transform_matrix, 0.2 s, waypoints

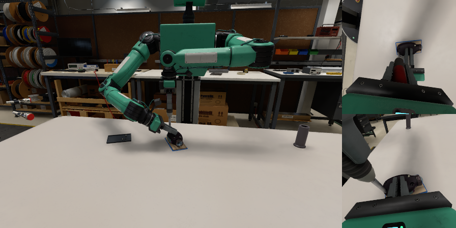R 527 -13 817, -29 80 -53, 94 34 0, 8. L 492 -42 933, 0 0 -100, 98 19 0, 30. Base. Camera 1291 103 1170, -93 -16 -33, -17 99 0
right matrix: -0.181 0.940 -0.289 0.527 0.493 0.341 0.801 -0.013 0.851 0.003 -0.525 0.817; gripper: 0.008
left matrix: -0.190 0.982 -0.001 0.492 0.982 0.190 0.004 -0.042 0.004 -0.001 -1.000 0.933; gripper: 0.030
base: 0.000 0.000 0.000

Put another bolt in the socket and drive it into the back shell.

right matrix: -0.182 0.940 -0.289 0.527 0.497 0.342 0.798 -0.013 0.848 0.001 -0.529 0.814; gripper: 0.009
left matrix: -0.189 0.982 0.000 0.492 0.982 0.189 0.003 -0.042 0.003 0.000 -1.000 0.927; gripper: 0.000
